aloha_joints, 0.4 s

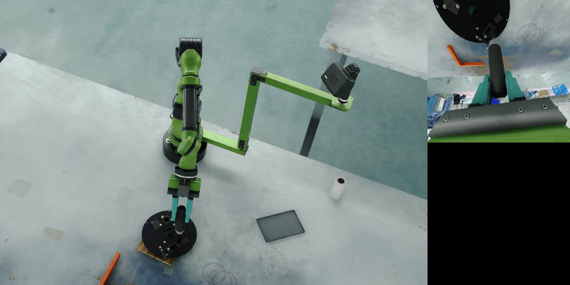R joints -6 4 17 118 -20 27 10, 421 164 969, 56 16 -81, -29 96 -1, 31. Camera 1297 494 2383, -64 -19 -75, -37 92 9
[-0.113, 0.062, 0.303, 2.061, -0.354, 0.478, 0.175, 0.33]

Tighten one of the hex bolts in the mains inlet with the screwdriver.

[-0.108, 0.075, 0.303, 2.074, -0.336, 0.453, 0.177, 0.00]
